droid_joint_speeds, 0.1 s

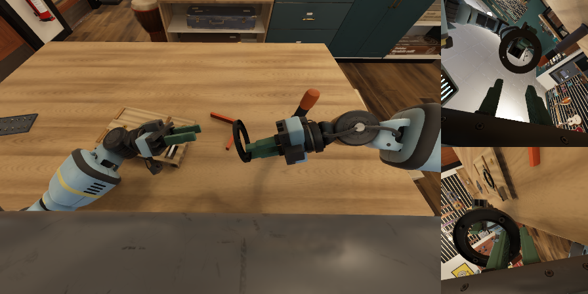R joints 113 61 -102 127 -51 26 43, 394 -79 140, -1 89 -45, -22 -44 -87, 19. L joints 48 41 -35 113 145 -48 -57, 421 70 182, 0 -97 26, 85 -13 -51, 38. Torso joints 364. Base. Camera 197 1 490, 51 1 -86, 1 -100 0

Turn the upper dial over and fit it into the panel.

[-0.23, -0.48, 0.24, -0.36, 0.54, -0.22, 0.34, 1.00, 0.01, -0.24, -0.05, 0.01, -0.07, 0.07, -0.07, 0.66, 0.000, 0.000, 0.000, 0.00]
